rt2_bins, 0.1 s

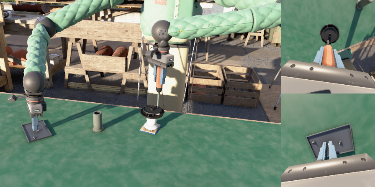R 853 -479 28, 8 -9 -99, -77 -64 0, 7. L 682 30 233, 0 0 -100, -63 -77 0, 29. Base. Camera 1753 144 668, -89 -16 -42, -19 98 3

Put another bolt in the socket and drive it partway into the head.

0 128 128 128 128 128 128 235 127 127 128 128 128 128 255 128 128 128
